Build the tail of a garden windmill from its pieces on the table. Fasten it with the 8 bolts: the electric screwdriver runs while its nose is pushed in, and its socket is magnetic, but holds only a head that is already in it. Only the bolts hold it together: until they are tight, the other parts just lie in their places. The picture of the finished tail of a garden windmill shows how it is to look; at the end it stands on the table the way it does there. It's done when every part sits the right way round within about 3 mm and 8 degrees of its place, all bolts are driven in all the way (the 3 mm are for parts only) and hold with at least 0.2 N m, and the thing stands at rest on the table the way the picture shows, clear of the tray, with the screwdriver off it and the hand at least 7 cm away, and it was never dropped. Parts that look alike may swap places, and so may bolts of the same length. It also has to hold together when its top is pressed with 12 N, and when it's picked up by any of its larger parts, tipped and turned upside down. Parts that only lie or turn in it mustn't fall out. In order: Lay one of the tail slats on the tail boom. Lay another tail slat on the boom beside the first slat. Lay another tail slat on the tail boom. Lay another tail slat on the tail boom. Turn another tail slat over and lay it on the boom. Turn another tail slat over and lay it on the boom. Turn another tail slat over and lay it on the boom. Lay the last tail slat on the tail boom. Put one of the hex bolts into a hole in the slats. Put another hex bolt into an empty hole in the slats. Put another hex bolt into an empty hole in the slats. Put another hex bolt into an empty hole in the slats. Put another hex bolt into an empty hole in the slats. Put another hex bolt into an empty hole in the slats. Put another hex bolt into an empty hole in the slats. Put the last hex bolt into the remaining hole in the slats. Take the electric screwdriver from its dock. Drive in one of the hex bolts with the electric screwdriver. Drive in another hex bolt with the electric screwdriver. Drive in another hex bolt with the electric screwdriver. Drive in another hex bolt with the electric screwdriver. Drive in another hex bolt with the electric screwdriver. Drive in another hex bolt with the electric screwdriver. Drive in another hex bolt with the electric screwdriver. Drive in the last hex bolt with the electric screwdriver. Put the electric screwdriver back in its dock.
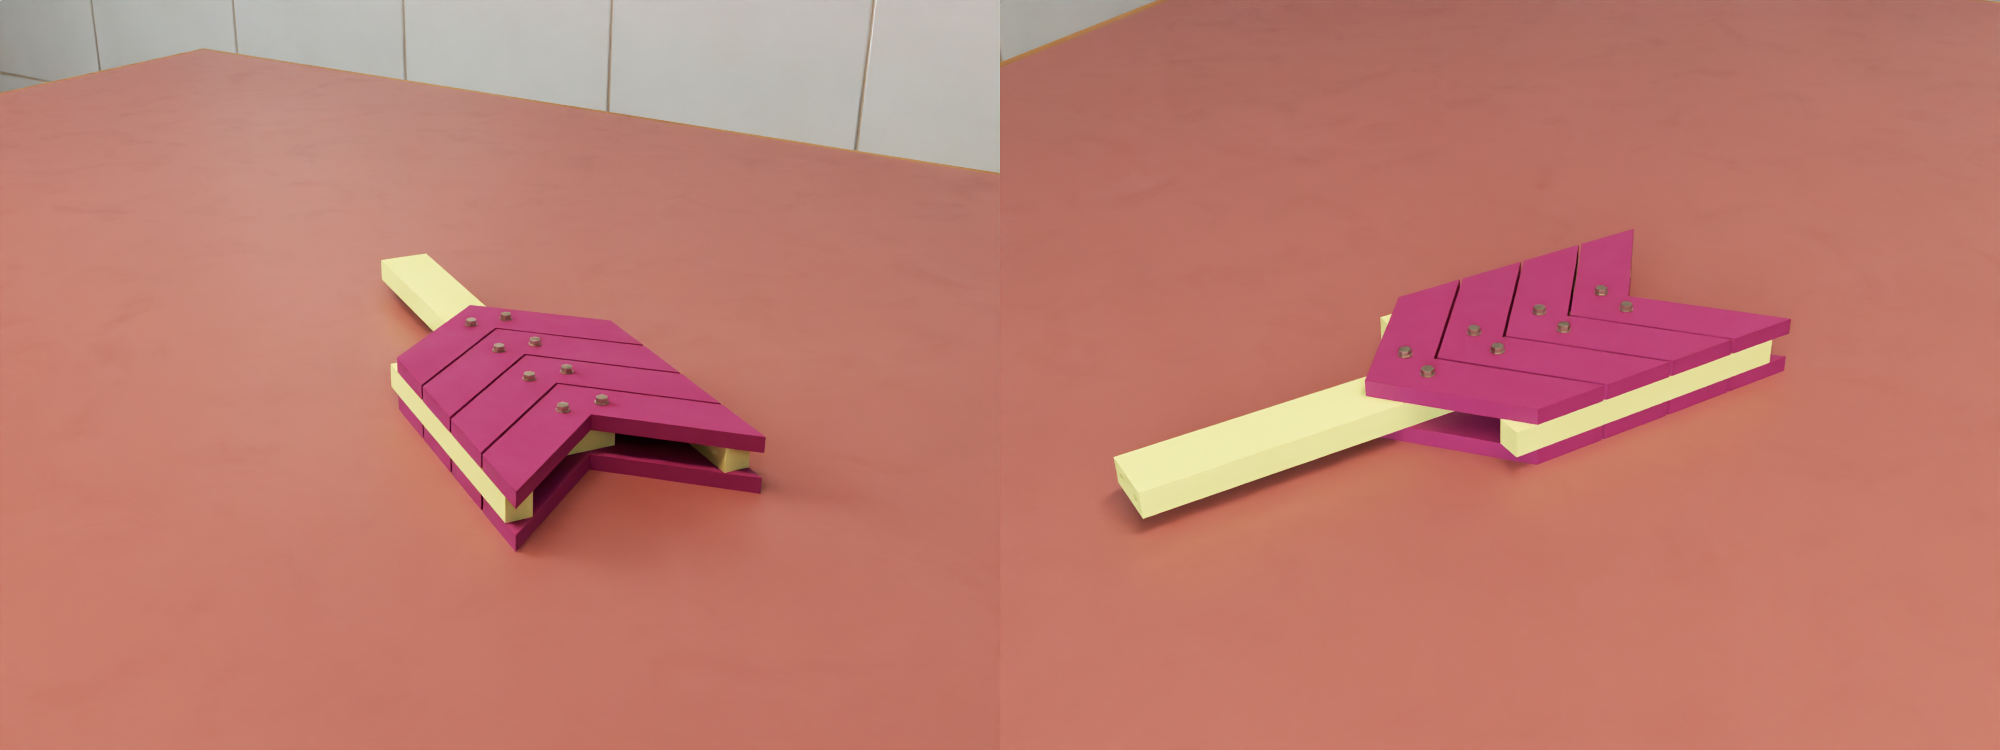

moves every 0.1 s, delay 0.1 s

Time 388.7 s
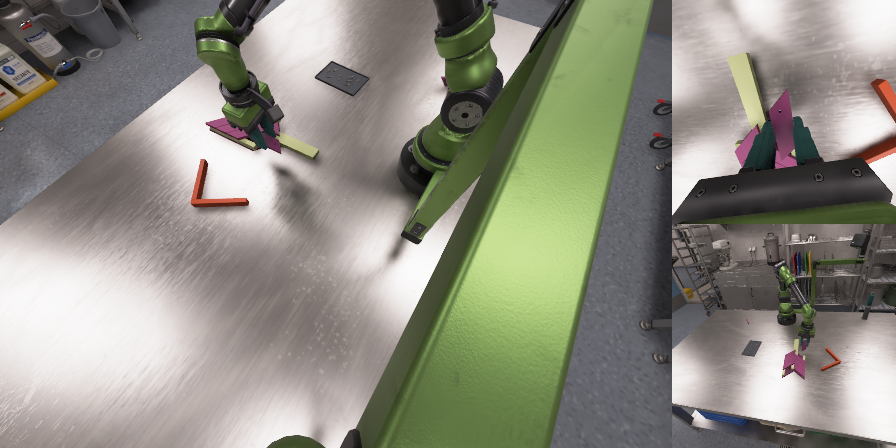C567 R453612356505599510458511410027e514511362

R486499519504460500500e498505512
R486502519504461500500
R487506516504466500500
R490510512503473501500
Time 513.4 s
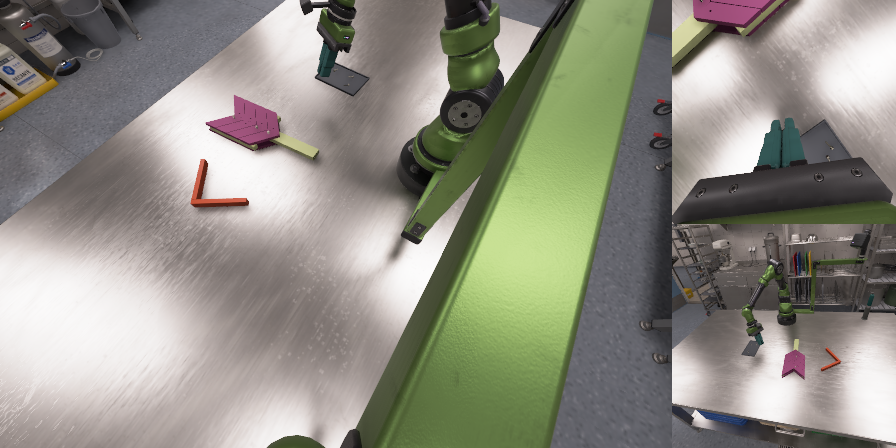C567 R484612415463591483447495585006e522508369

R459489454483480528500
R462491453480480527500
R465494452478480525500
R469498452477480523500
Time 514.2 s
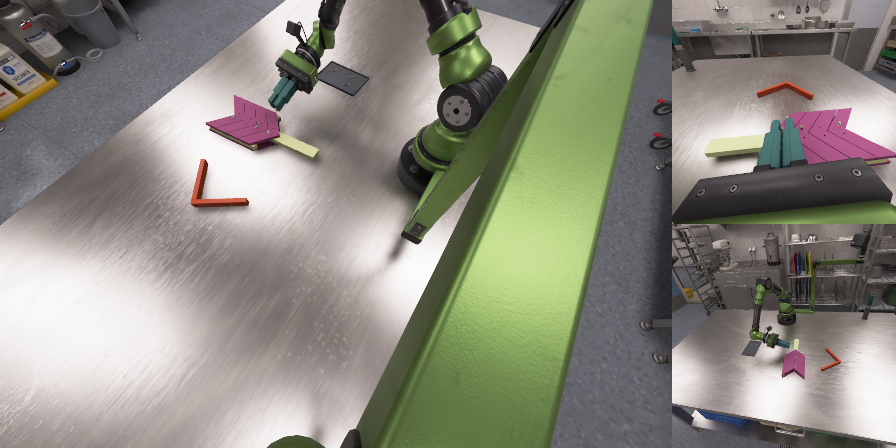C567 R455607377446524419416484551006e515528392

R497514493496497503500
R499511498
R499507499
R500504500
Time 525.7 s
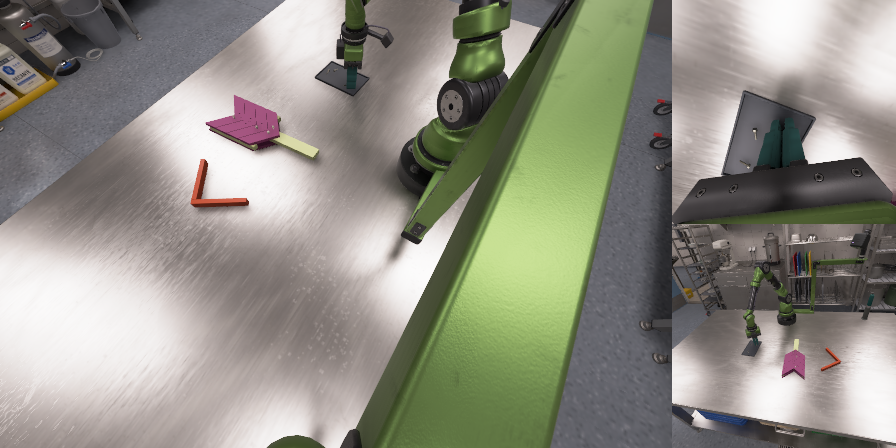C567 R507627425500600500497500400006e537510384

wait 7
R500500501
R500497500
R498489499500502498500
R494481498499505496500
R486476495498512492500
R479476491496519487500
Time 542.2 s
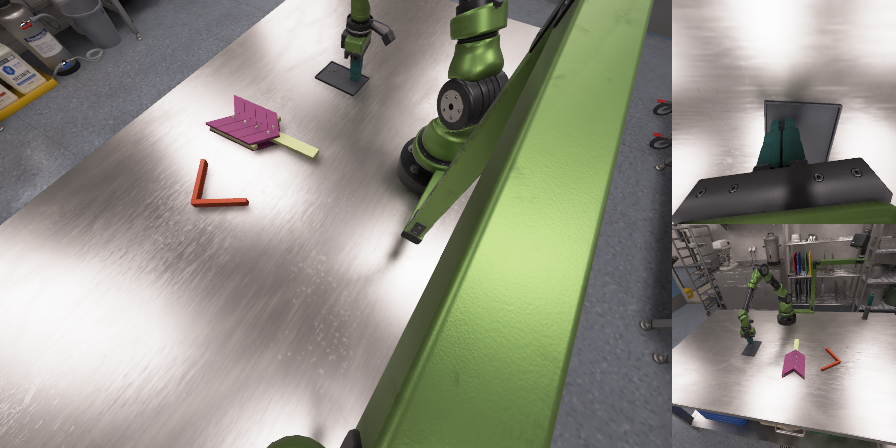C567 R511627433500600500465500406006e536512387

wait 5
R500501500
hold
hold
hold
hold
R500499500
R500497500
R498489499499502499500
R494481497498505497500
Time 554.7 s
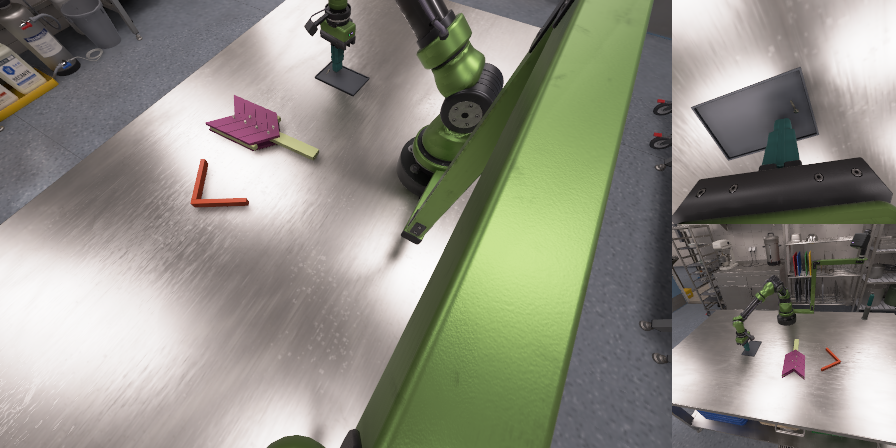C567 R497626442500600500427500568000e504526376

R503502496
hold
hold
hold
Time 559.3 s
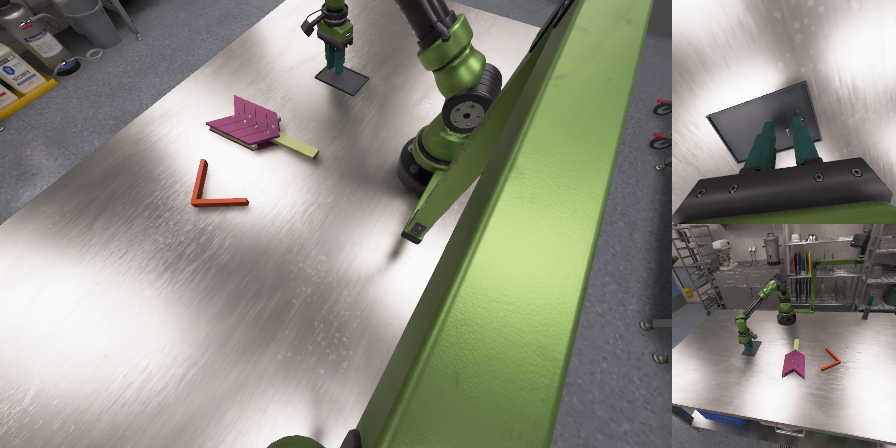C567 R495624438500600500427500568026e503525372

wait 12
R500500500500500500492
hold
hold
hold
R500500500500500500496
hold
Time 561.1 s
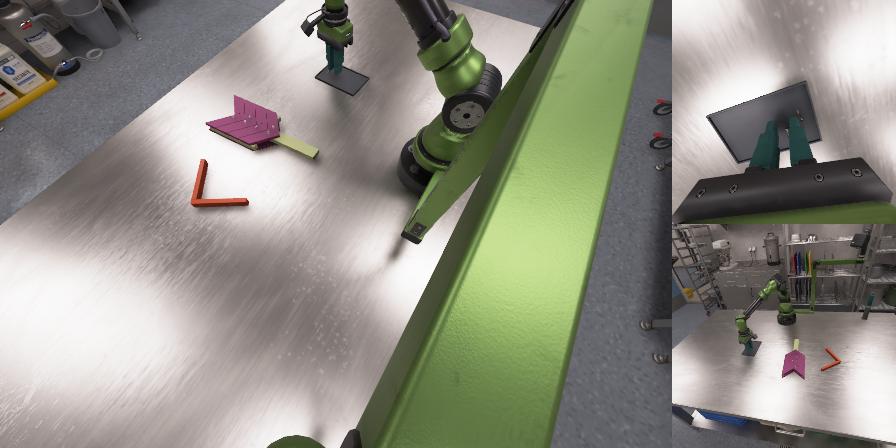C567 R495624438500600500427500568014e503525372

R500501500500499500500
R500502501500496500500
R500504502500493500500
R500507502500492500500
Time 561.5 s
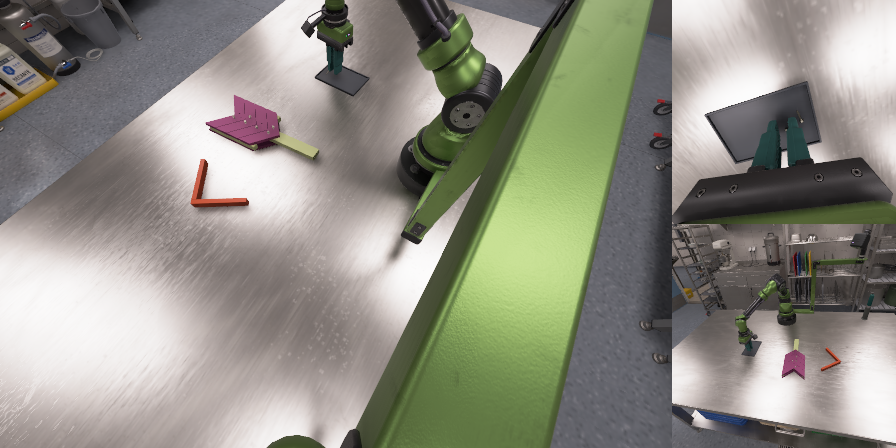C567 R495624438500600500424500565014e503525373

R500509501500493500500
R500508500
R500505500500499500494
hold
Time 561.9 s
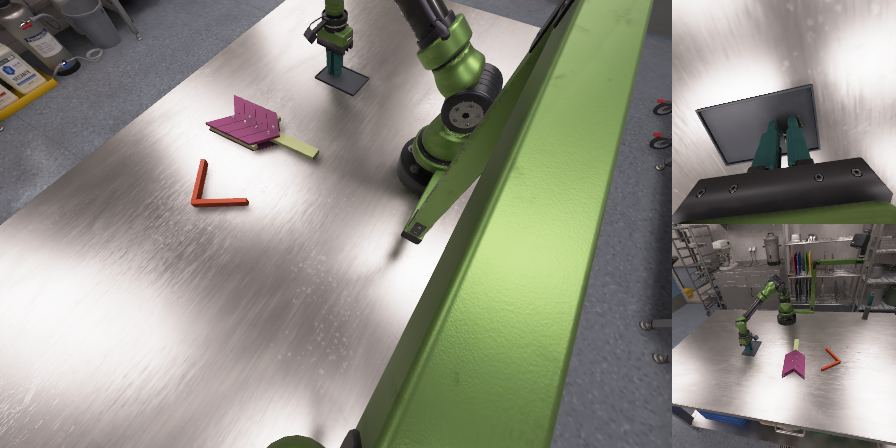C567 R494627438500600500419500559014e503526374

hold
hold
R500502500500500500497
hold
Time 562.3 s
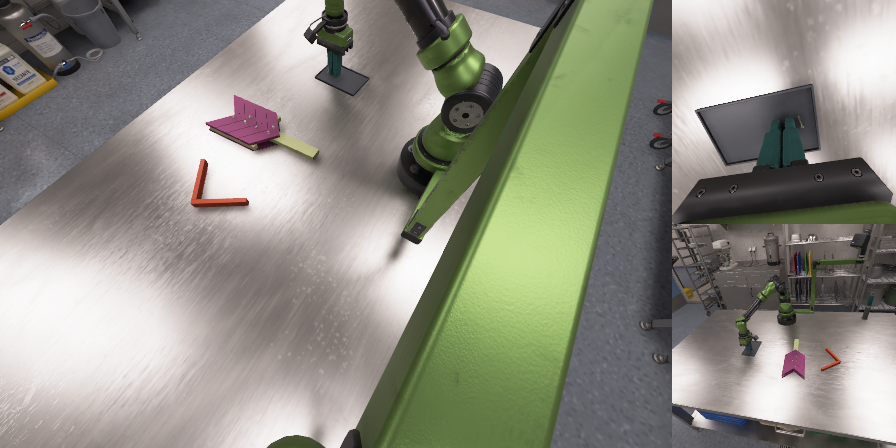C567 R495627438500600500419500559007e503526375

hold
R500502500500500500497
hold
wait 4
Re514491509
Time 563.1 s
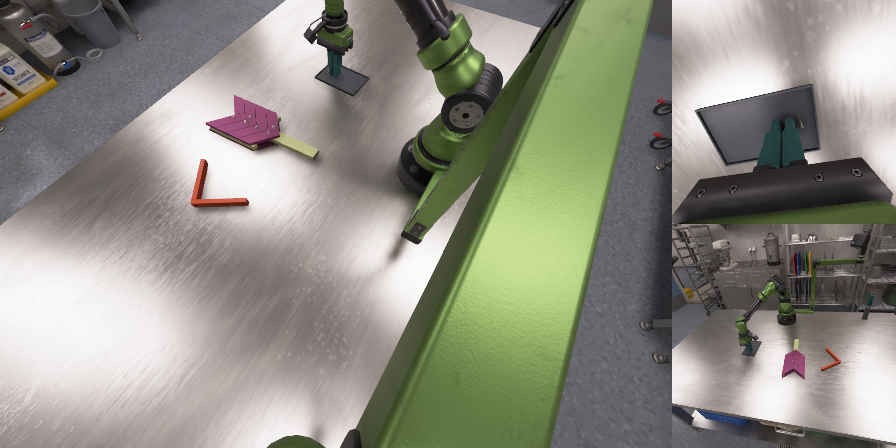C567 R495627438500600500419500559006e503526375

hold
hold
R500501500
R500499500
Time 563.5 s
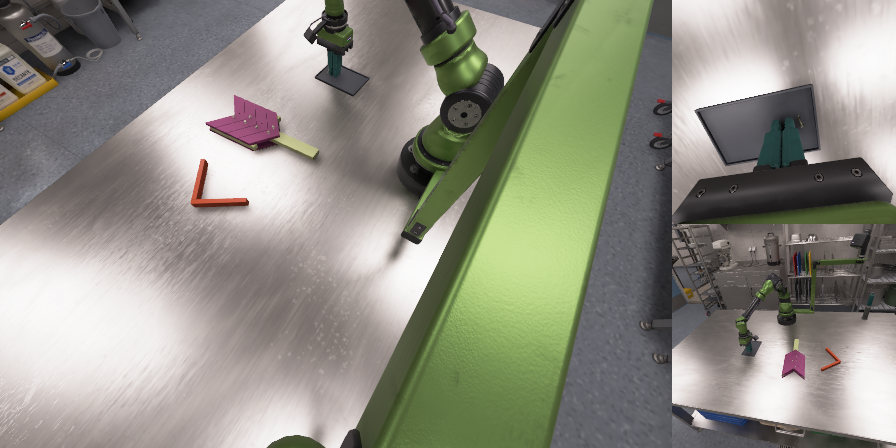C567 R494627438500600500419500559006e507524377

R499496499
R496487498499500501500
R491480495496499503500
R481476490492498507500
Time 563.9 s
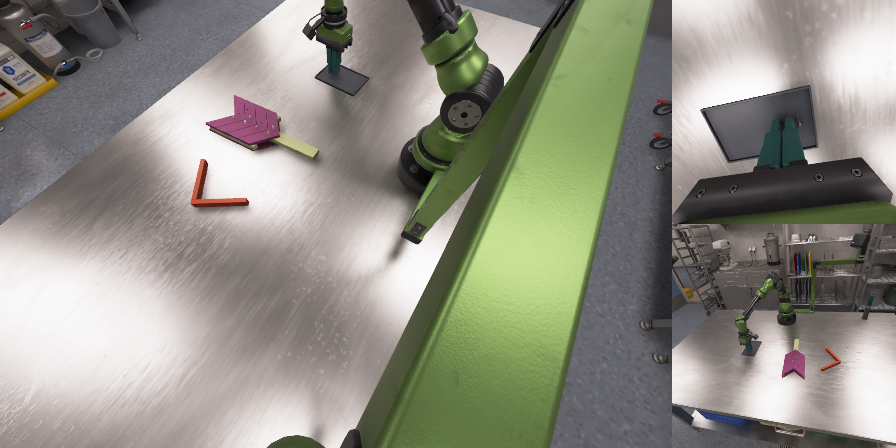C567 R493624438499600499419500559006e507523376

R472476484488497511500
R463478478484497514500
R455481473481496517500
R451484470480496518500
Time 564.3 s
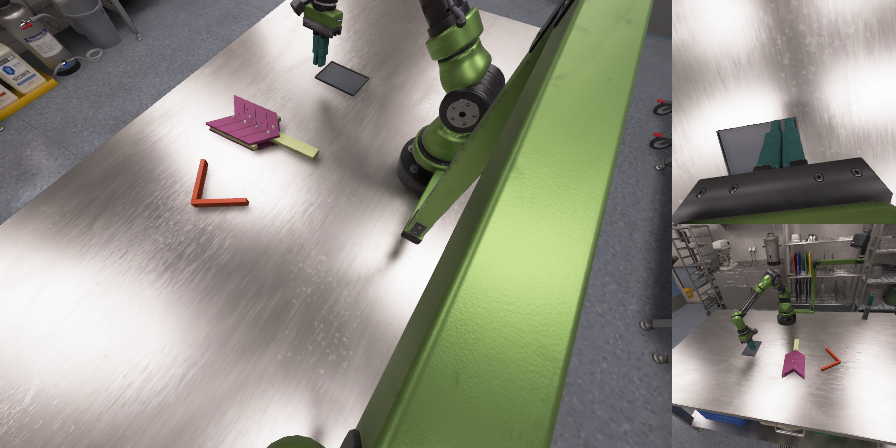C567 R480614430483596479417497556006e512519377

R452486469479496518500
R455489469479495517500
R458491469479496516500
R458493467479496516500
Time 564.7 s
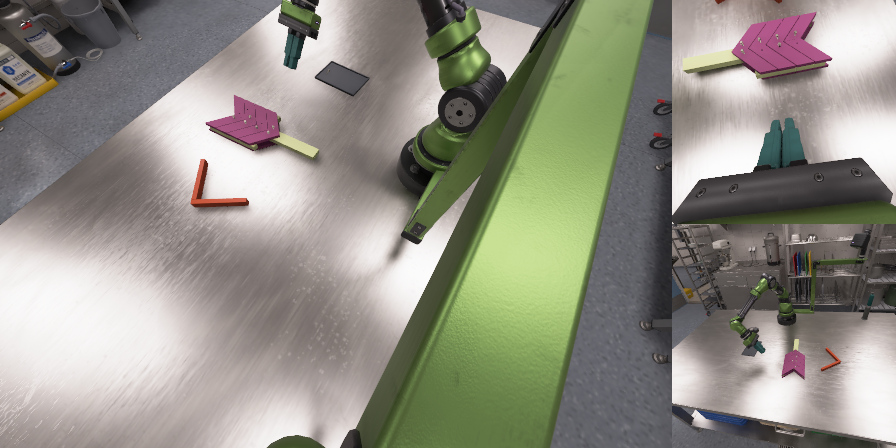C567 R461608417463578450415493551006e513523384

R457494465478496516500
R457496463478496516500
R459499462478496516500
R462502463478496515500
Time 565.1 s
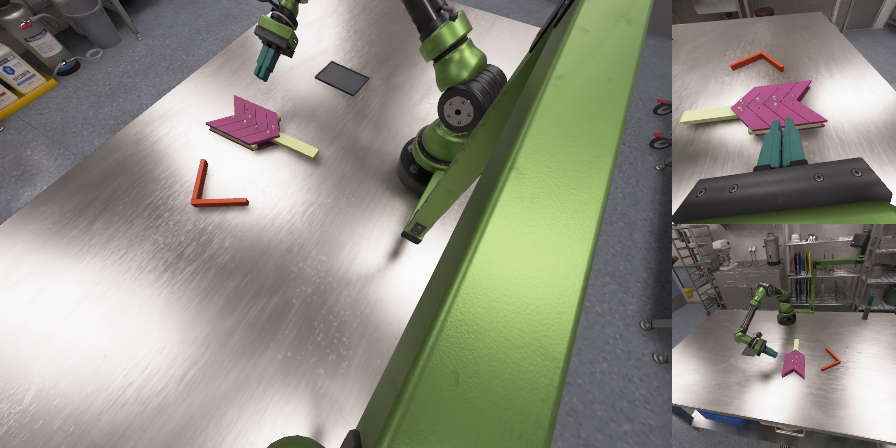C567 R442606401452548427414489549006e509533391

R466506465479496513500
R474510472484497510500
R482513481489498507500
R490514490494499504500
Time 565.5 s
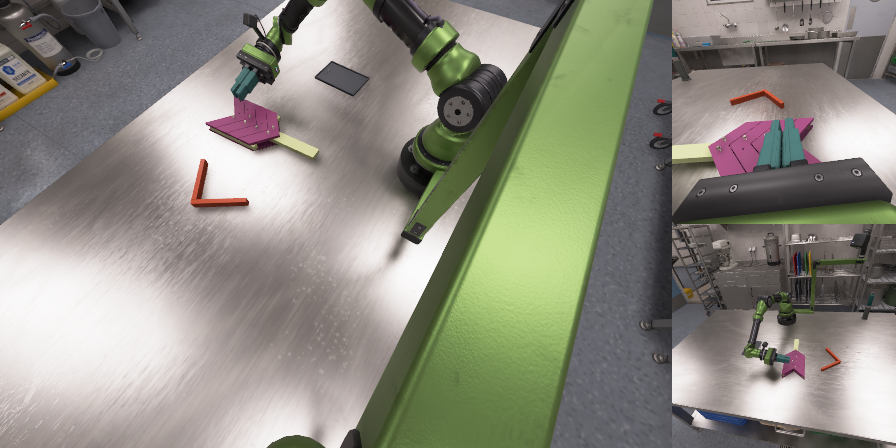C567 R430609388451518415413487548006e504548396

R497513496
R500509499
R500505500
hold
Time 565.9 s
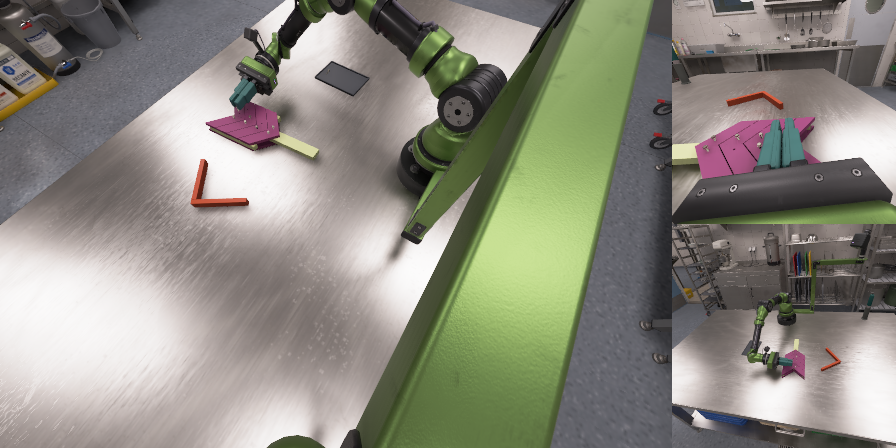C567 R428613386451514414413487548006e502555397

hold
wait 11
R500501500
R500503500498500501500
R500503500
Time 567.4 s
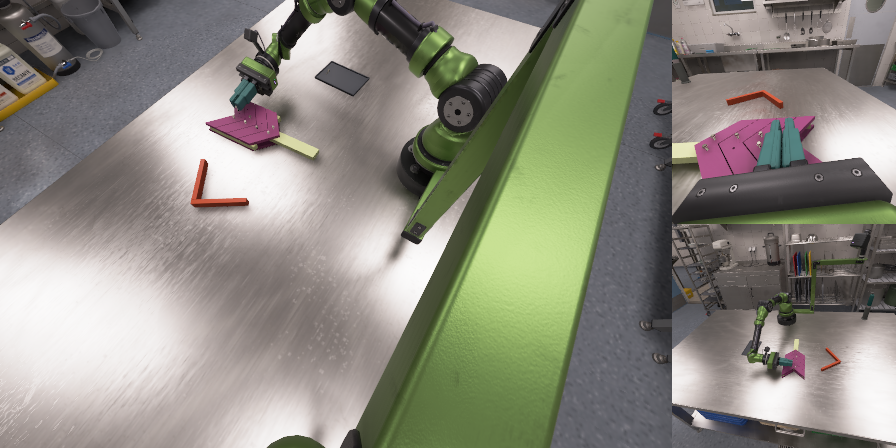C567 R428613386451514414413487548006e502556397

R500503500498500501500
R500502500
R500503500
hold
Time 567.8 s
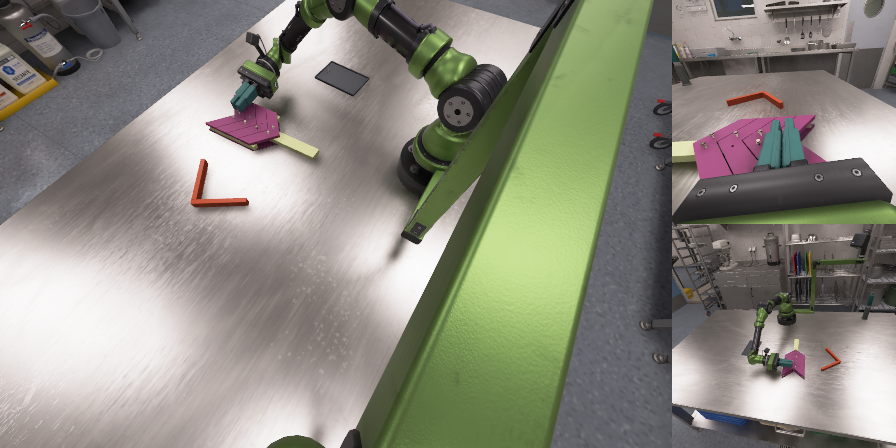C567 R428615386451511414413487548006e502558398

R500501500
hold
hold
hold
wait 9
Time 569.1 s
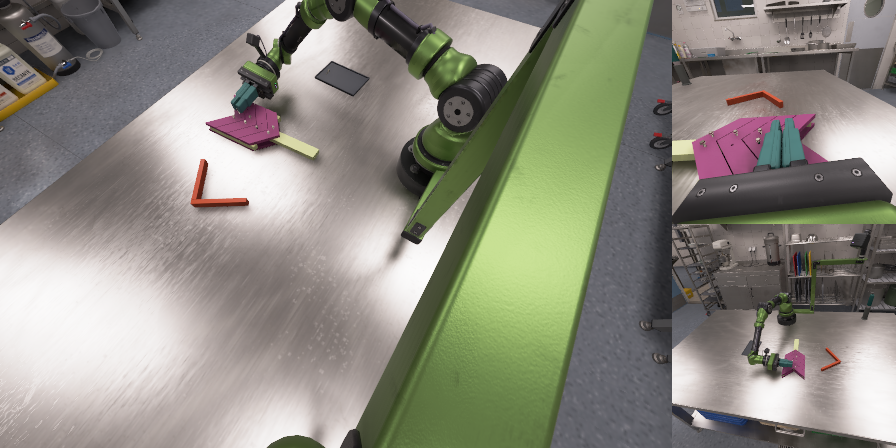C567 R428615386451511414413487548006e502559398

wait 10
R500502500
R500503499500500500515
R500503499500500500507
hold
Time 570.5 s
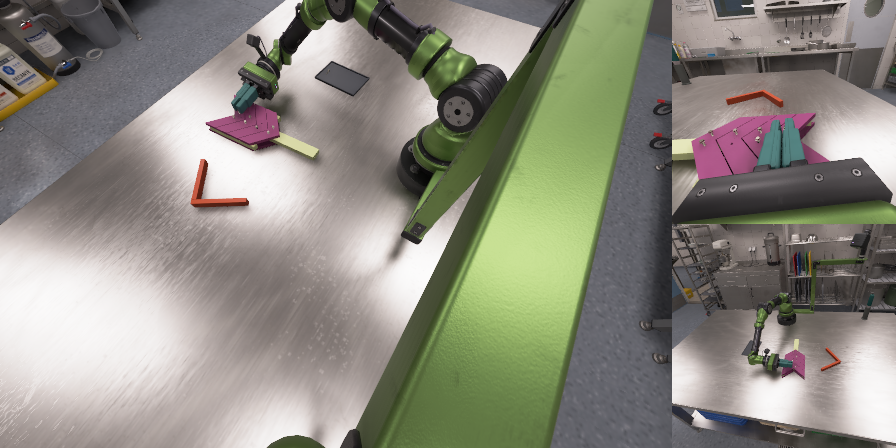C567 R428616386451511414413487548006e502559398

hold
R500499500
R500498500
R500496501
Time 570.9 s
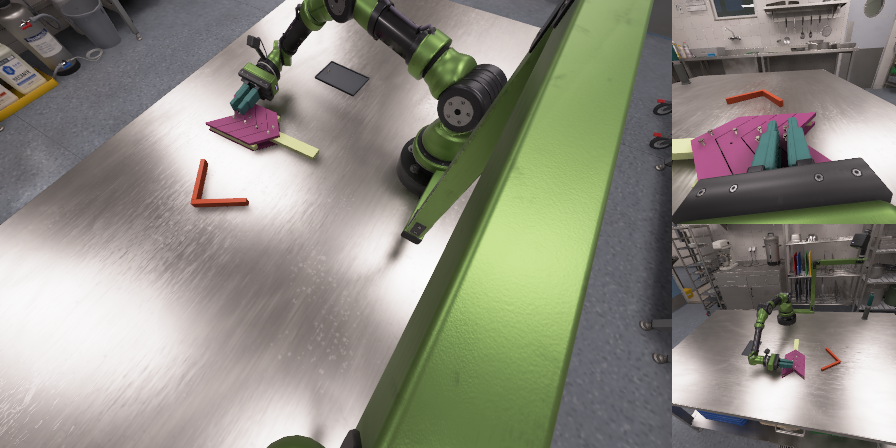C567 R428616386451511414413487548013e502559398

R501491502502500499500
R503486503504500498500
R507485508510500495500
R511487514517500490500
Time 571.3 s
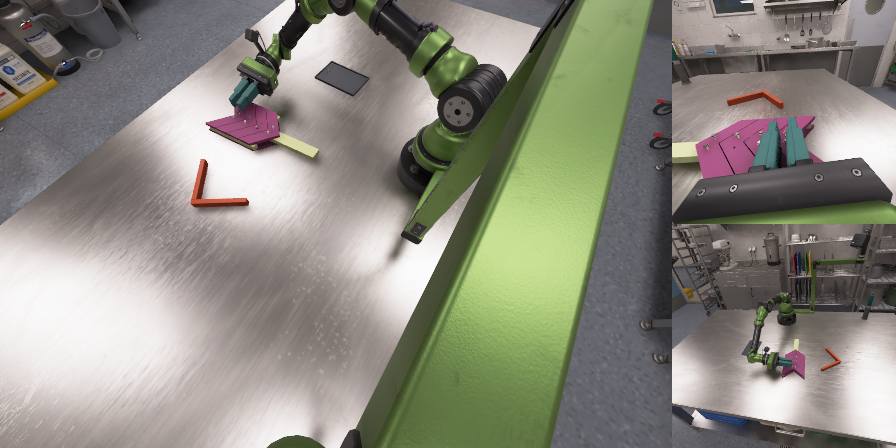C567 R428612387451514414413487548013e502555397

R517491521525499485500
R523496526531498482500
R525498528532496483500
R525500526531492485500
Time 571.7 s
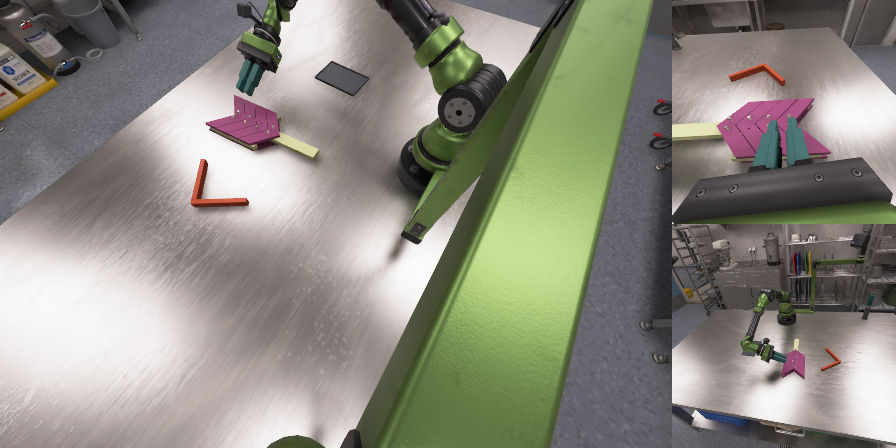C567 R435609395458551425410489542013e504538390

R524501524529484488500
R523501523528477490500
R522502522527473492500
R521502521526471495500
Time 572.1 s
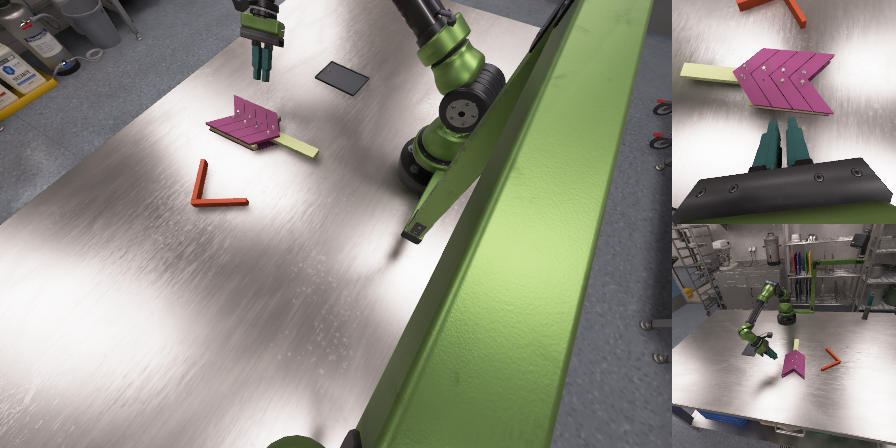C567 R446609406483585450402491518013e504530381

R518501520525471498500
R517501519523471500500
R517501519520469502500
R518501520516466504500
